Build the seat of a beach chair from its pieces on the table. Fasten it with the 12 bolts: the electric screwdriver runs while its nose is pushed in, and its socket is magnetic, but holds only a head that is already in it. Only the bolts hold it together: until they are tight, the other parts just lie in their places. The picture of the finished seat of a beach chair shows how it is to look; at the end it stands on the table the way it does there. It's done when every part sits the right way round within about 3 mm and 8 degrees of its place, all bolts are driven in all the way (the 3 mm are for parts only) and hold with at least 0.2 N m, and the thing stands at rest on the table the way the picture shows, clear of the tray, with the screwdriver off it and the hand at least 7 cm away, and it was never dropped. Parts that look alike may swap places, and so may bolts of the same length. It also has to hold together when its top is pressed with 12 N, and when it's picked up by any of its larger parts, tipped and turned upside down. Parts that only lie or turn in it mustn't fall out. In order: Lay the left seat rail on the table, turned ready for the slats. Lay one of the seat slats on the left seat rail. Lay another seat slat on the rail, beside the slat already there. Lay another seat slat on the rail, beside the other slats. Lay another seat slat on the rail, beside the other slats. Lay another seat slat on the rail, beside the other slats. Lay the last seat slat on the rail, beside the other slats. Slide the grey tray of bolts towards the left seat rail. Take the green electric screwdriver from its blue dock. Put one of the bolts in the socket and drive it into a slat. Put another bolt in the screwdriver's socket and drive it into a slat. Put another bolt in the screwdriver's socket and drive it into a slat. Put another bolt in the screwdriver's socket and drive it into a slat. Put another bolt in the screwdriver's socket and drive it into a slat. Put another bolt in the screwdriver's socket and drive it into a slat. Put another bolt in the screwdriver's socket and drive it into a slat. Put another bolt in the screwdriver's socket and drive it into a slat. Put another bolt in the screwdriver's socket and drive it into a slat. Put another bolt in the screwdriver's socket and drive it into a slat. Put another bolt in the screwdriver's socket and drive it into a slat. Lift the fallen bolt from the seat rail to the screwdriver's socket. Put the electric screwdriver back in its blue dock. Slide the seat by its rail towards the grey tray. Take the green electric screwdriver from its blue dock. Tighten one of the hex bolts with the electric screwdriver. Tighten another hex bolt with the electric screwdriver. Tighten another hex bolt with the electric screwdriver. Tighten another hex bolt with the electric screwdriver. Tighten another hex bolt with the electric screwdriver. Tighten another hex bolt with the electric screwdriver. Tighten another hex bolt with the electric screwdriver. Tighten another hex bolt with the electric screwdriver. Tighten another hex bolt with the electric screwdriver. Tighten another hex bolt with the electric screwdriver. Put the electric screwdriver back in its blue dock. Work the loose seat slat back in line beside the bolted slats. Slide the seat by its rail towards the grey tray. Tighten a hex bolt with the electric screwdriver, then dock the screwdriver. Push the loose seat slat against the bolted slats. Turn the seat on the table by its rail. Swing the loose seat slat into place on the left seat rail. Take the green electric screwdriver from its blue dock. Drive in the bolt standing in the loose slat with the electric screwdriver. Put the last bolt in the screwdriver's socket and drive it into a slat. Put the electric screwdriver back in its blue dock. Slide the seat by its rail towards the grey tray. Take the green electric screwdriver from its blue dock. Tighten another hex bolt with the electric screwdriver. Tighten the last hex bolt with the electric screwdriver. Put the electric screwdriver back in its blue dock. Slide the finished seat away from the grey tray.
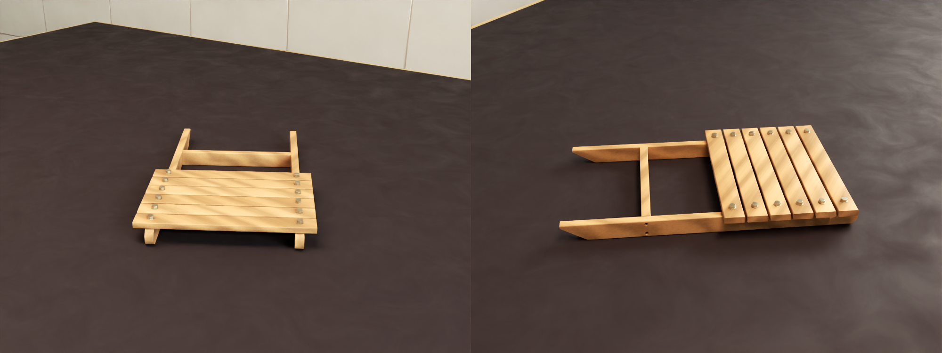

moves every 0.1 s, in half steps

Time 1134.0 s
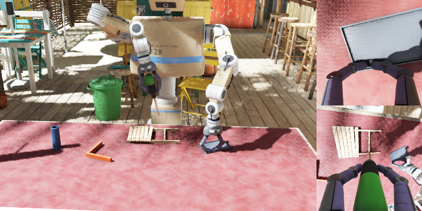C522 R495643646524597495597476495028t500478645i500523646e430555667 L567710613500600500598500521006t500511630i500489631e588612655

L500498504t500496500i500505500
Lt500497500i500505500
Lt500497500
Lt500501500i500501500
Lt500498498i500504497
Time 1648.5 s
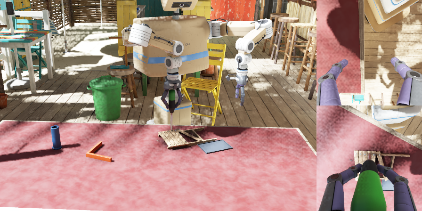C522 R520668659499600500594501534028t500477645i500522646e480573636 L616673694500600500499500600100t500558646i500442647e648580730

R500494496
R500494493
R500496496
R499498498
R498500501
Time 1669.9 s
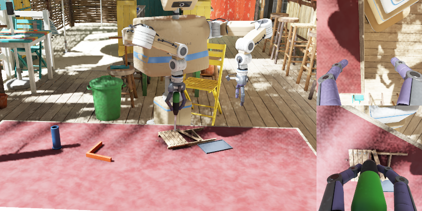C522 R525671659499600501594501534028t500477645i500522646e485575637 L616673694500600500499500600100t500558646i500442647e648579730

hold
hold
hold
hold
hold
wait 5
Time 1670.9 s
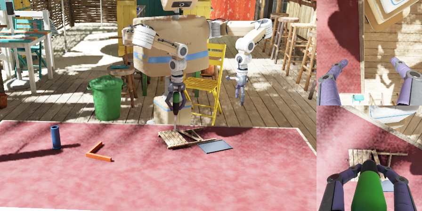C522 R525671659499600501594501534028t500477645i500522646e485575637 L616673694500600500499500600100t500558646i500442647e648579730

hold
hold
hold
hold
hold
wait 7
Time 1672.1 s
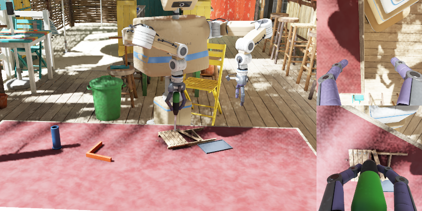C522 R525671659499600501594501534028t500477645i500522646e485575637 L616673694500600500499500600100t500558646i500442647e648579730

hold
hold
hold
hold
hold
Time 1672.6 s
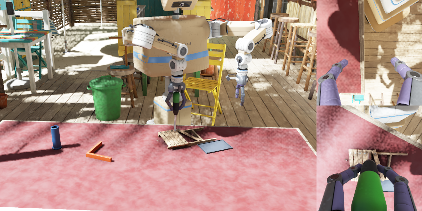C522 R525671659499600501594501534028t500477645i500522646e485575637 L616673694500600500499500600100t500558646i500442647e648579730

hold
hold
hold
hold
hold
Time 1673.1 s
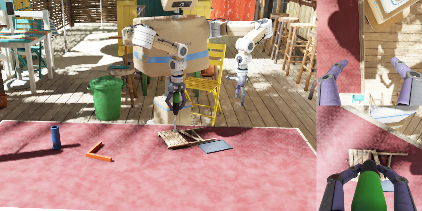C522 R525671659499600501594501534028t500477645i500522646e485575637 L616673694500600500499500600100t500558646i500442647e648579730

hold
hold
hold
hold
hold
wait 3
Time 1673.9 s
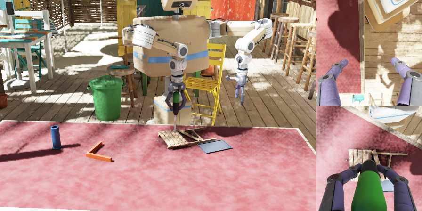C522 R525671659499600501594501534028t500477645i500522646e485575637 L616673694500600500499500600100t500558646i500442647e648579730

hold
hold
hold
hold
hold
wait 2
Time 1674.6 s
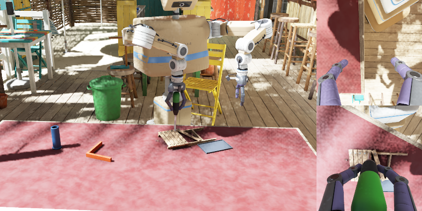C522 R525671659499600501594501534028t500477645i500522646e485575637 L616673694500600500499500600100t500558646i500442647e648579730

hold
hold
hold
hold
hold
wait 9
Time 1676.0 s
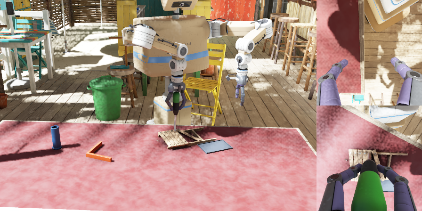C522 R525671659499600501594501534028t500477645i500522646e485575637 L616673694500600500499500600100t500558646i500442647e648579730

hold
hold
hold
hold
hold
hold
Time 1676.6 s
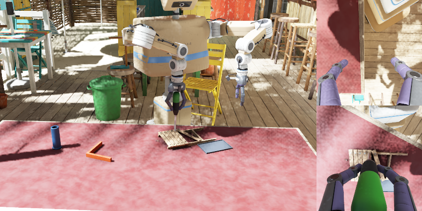C522 R525671659499600501594501534028t500477645i500522646e485575637 L616673694500600500499500600100t500558646i500442647e648579730

hold
hold
hold
hold
hold
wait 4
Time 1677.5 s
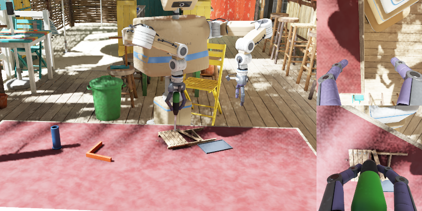C522 R525671659499600501594501534028t500477645i500522646e485575637 L616673694500600500499500600100t500558646i500442647e648579730

hold
hold
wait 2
R497500502
R497494502
R493492495507500496500
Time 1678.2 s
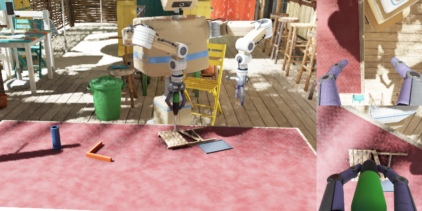C522 R525671659499600501594501534028t500477645i500522646e485575637 L616673694500600500499500600100t500558646i500442647e648579730

R484498477520500491500
R478502462531500486500
R476506454535500484500
R477510456534500483500
R478514457534500483500
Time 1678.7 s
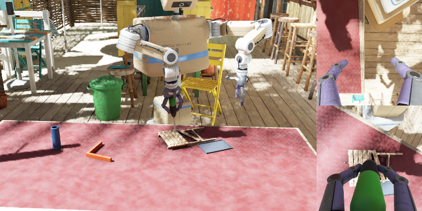C522 R521672650510596527593482532028t500477645i500522646e465580633 L616673694500600500499500600100t500558646i500442647e648579730

R483510466527500487500
R491500484
R497490499503500498500
R500480504
R503474501497500502500
